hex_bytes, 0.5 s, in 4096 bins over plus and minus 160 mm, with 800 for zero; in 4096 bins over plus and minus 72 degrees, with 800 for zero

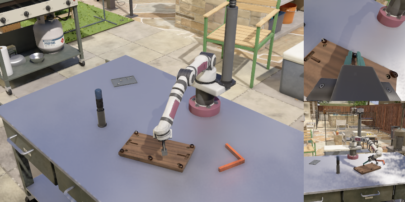R 16 1054 1407, 0 65 76, 100 1 -2, 14. Camera 1114, -2 52 85, 100 3 0

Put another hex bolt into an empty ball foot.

A1B56C95F7BB7CD4B1D33
